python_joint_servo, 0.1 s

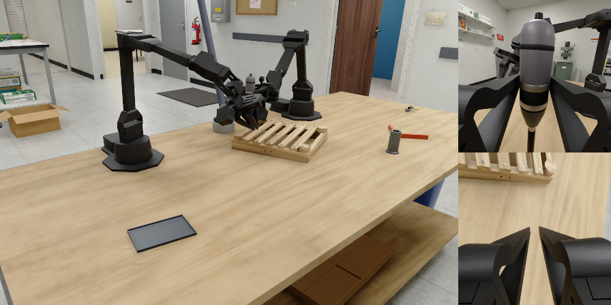R joints 25 3 103 29 54 79, 424 -215 166, 16 51 -84, 89 28 34, 12. L joints 70 20 109 1 -48 -1, 261 -86 230, 35 -93 15, -94 -35 0, 35. Camera 1199 -961 512, -71 59 -37, 64 77 0
right.servo_j([0.429, 0.055, 1.806, 0.512, 0.944, 1.375])
right.gripper.move(0.012)
left.servo_j([1.230, 0.348, 1.910, 0.023, -0.839, -0.018])
left.gripper.move(0.035)

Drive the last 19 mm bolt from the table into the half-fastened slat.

right.servo_j([0.411, -0.067, 1.890, 0.325, 0.932, 1.387])
left.servo_j([1.251, 0.381, 1.918, 0.034, -0.880, -0.024])
left.gripper.move(0.025)
